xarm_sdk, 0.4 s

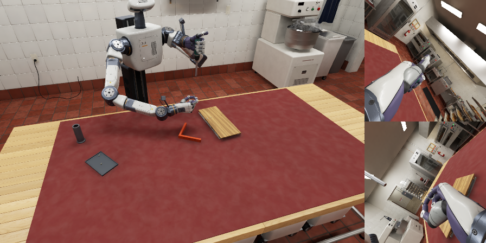R 625 -71 174, -16 97 19, 99 16 5, 0, tips 18 41 106, 19 52 107, 7 45 63, -10 43 56, -22 42 51. L 662 -109 491, 64 -77 3, -77 -64 -4, 0, tips 66 -95 79, 22 -45 77, 5 -42 76, -11 -40 76, -29 -46 77. Base. Camera 1376 -936 833, -57 57 -59, 71 70 0
right.set_servo_cartesian([624.5, -71.1, 174.3, 13.8, -78.5, -94.4])
right.set_gripper_position(0)
right.move_thumb(17.8, 40.8, 106.3)
right.move_index(19.1, 52.5, 107.0)
right.move_middle(6.6, 44.7, 62.5)
right.move_ring(-9.7, 42.6, 55.8)
right.move_little(-21.8, 42.0, 50.7)
left.set_servo_cartesian([662.3, -108.9, 491.2, -54.9, -87.2, -175.5])
left.set_gripper_position(0)
left.move_thumb(66.0, -94.7, 79.4)
left.move_index(21.5, -45.3, 77.5)
left.move_middle(4.7, -42.2, 76.5)
left.move_ring(-11.3, -40.4, 75.6)
left.move_little(-28.7, -46.3, 76.8)
base.move(0.0, 0.0, 0.0)

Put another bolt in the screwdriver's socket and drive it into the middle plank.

right.set_servo_cartesian([625.8, -51.9, 177.8, 13.7, -78.3, -93.9])
right.set_gripper_position(5)
right.move_thumb(19.1, 45.6, 102.9)
right.move_index(19.6, 48.8, 105.1)
right.move_middle(6.6, 44.8, 63.0)
right.move_ring(-10.2, 42.1, 56.3)
right.move_little(-21.4, 41.8, 51.0)
left.set_servo_cartesian([661.6, -109.3, 491.9, -60.4, -87.3, -170.0])
left.move_thumb(64.0, -95.7, 79.8)
left.move_index(21.7, -45.8, 73.8)
left.move_middle(4.7, -43.4, 73.0)
left.move_ring(-11.4, -41.0, 72.2)
left.move_little(-28.8, -46.3, 76.2)
